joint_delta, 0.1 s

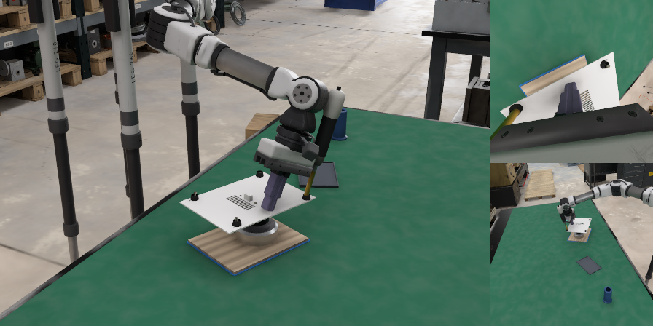R joints 71 90 -105 68 -106 87 30, 690 -465 110, -19 -36 -91, -47 -79 40, 0. Torso joints 679. Base. Camera 1157 -1436 670, -43 81 -40, 88 47 -1

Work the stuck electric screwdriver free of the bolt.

R488480481481490489498500 T498 B500500500
